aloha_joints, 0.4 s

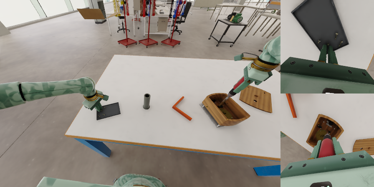R joints 85 55 -58 70 123 -131 -2, 565 -456 962, 1 1 -100, 87 -50 0, 35. L joints 88 55 -102 100 102 -82 142, 484 304 780, 0 0 -100, -94 33 0, 7. Torso joints 265. Base. Head 6 48. Camera 175 8 1298, 67 6 -74, 10 -100 0
[1.544, 0.966, -1.784, 1.743, 1.786, -1.432, 2.473, 0.06, 1.481, 0.960, -1.006, 1.227, 2.145, -2.288, -0.030, 0.32, 0.265, 0.000, 0.000, 0.000, 0.096, 0.833]

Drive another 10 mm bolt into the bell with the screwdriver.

[1.533, 0.958, -1.784, 1.733, 1.776, -1.422, 2.471, 0.08, 1.467, 0.960, -1.000, 1.226, 2.131, -2.271, -0.045, 0.22, 0.264, 0.000, 0.000, 0.000, 0.096, 0.833]
